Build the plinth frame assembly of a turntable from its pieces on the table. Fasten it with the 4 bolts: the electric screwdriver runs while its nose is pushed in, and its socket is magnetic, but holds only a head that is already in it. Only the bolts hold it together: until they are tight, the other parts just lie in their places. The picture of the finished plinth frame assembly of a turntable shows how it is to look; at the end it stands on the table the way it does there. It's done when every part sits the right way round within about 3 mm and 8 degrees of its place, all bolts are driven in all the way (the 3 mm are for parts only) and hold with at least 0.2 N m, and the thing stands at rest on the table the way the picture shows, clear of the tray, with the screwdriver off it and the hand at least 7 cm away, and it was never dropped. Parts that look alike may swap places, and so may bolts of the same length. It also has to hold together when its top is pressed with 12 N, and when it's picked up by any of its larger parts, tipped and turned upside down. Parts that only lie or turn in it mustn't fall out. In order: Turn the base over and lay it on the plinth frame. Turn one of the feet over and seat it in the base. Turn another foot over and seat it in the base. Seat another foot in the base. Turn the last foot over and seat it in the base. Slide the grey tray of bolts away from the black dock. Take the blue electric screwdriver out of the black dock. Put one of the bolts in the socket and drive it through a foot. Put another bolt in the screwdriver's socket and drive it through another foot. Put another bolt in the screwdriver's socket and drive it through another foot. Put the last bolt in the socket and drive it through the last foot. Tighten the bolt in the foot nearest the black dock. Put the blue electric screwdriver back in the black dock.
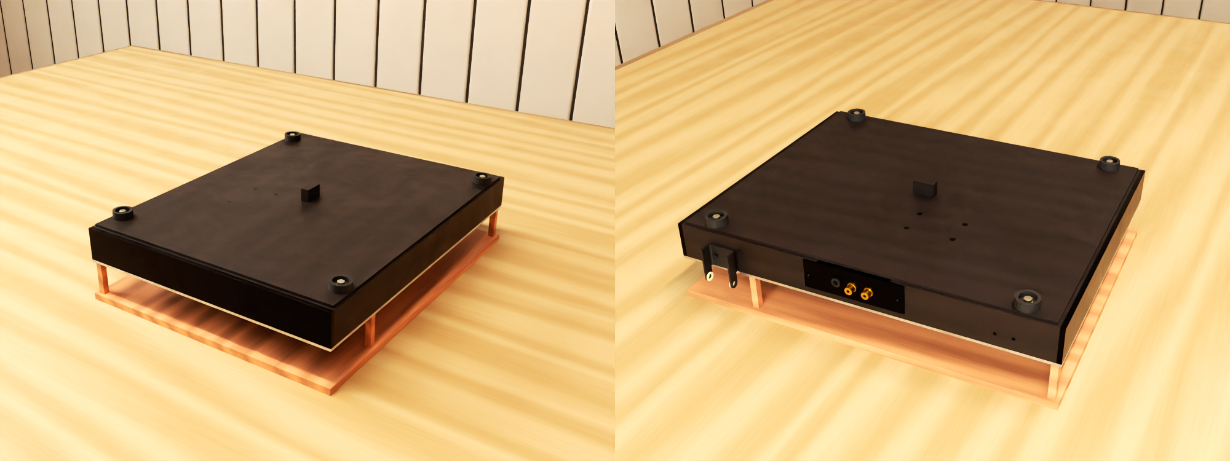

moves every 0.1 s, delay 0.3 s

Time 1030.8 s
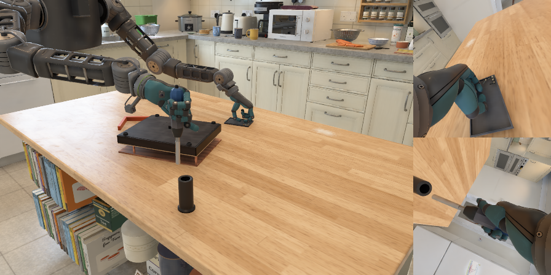C522 R480563430523531408597504525000t563597579i521537581m505531566r489534568e359531489 L535628609493599488403496525001t517465606i518441608m506457575r490460566e437569668

hold
hold
hold
hold
L500499499
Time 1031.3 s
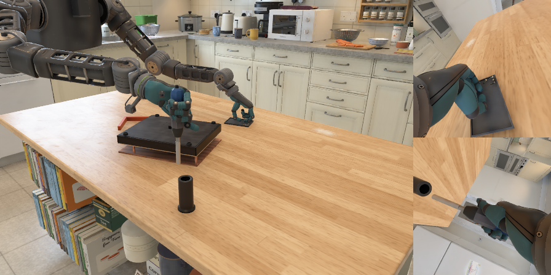C522 R480563430523531408597504525000t563597579i521537581m505531566r489534568e359531489 L535627610493599487403497525001t517465606i518441608m506457575r490460566e436570666

L500497498
L501495499
L502492501
L502490504
